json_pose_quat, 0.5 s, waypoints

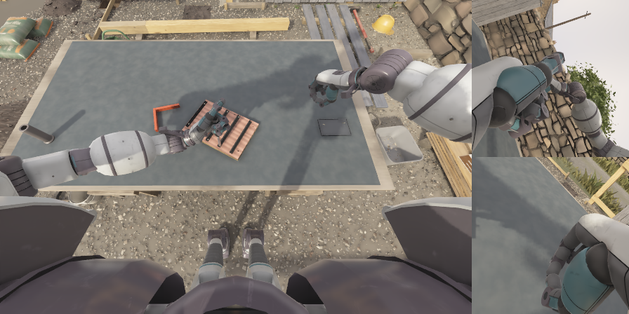R 603 -327 173, 0 0 -100, 91 42 0, 0, tips 25 50 133, 29 64 134, 9 56 79. L 430 15 229, -49 -81 33, -87 49 -8, 0, tips 84 -118 98, 31 -45 82, 7 -42 72. Base. Head 0 68. Camera 130 0 725, 38 0 -93, 0 -100 0
{"right": {"position": [0.603, -0.327, 0.173], "rotation": [0.001, 0.536, 0.844, -0.001], "gripper": 0.000, "thumb": [0.025, 0.050, 0.133], "index": [0.029, 0.064, 0.134], "middle": [0.009, 0.056, 0.079]}, "left": {"position": [0.430, 0.015, 0.229], "rotation": [0.693, 0.265, -0.515, 0.429], "gripper": 0.000, "thumb": [0.084, -0.118, 0.098], "index": [0.031, -0.045, 0.082], "middle": [0.007, -0.042, 0.072]}, "base": [0.000, 0.000, 0.000], "head": [0.002, 1.185]}

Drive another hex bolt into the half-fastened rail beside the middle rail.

{"right": {"thumb": [0.026, 0.053, 0.131], "index": [0.028, 0.063, 0.134], "middle": [0.009, 0.056, 0.078]}, "left": {"position": [0.430, 0.017, 0.228], "rotation": [0.691, 0.266, -0.517, 0.429], "thumb": [0.083, -0.118, 0.098], "index": [0.032, -0.046, 0.077], "middle": [0.007, -0.046, 0.070]}}
